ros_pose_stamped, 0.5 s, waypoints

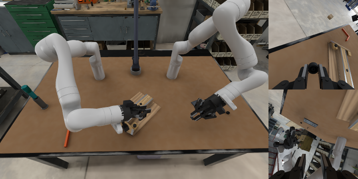R 562 26 248, -38 84 -39, -75 -53 -40, 31. L 565 311 184, 30 -72 -63, -53 -67 52, 21. Camera 879 -33 772, -65 1 -76, 2 100 0
right_pose: {position: {x: 0.5617, y: 0.0261, z: 0.2480}, orientation: {x: -0.784, y: 0.285, z: 0.384, w: 0.395}}
right_gripper: {position: 0.0310}
left_pose: {position: {x: 0.5647, y: 0.3106, z: 0.1838}, orientation: {x: 0.880, y: -0.199, z: 0.249, w: 0.351}}
left_gripper: {position: 0.0207}

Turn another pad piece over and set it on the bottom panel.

right_pose: {position: {x: 0.5817, y: 0.0753, z: 0.2730}, orientation: {x: -0.692, y: 0.246, z: 0.459, w: 0.500}}
left_pose: {position: {x: 0.5517, y: 0.2122, z: 0.2380}, orientation: {x: 0.764, y: -0.084, z: 0.308, w: 0.561}}
left_gripper: {position: 0.0170}
